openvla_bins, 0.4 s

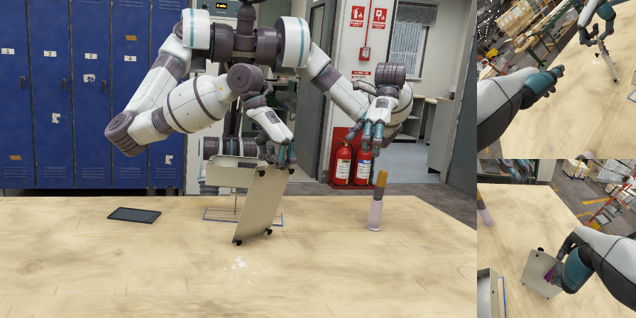R 94 23 1179, -9 90 42, 69 37 -63, 0, tips 25 46 131, 27 76 134, 9 55 87. L 389 -18 1257, -7 97 24, 34 -20 92, 0, tips 83 -118 99, 33 -101 130, 7 -105 137. Base. Camera 532, 6 -97 -24

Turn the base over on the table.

113 112 140 110 130 111 0 128 132 127 128 124 127 128 128 126 128 128 128 128 128 128 0 128 128 128 128 128 128 128 128 128 128 128 128
